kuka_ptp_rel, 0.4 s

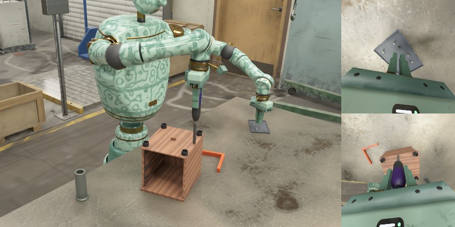R joints 110 33 -87 66 -131 128 -33, 592 -258 349, 0 0 -100, 34 -94 0, 31. L joints 76 50 -89 70 -122 84 -110, 539 389 44, -1 -1 -100, -96 29 0, 8. Torso joints 314. Base. Camera 1248 -1213 809, -58 71 -40, 77 64 3

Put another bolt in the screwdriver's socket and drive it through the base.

R: PTP_REL {A1 -0.24, A2 -0.06, A3 0.07, A4 0.01, A5 0.00, A6 -0.23, A7 0.19}
R: GRIP(20.8)
L: GRIP(9.2)
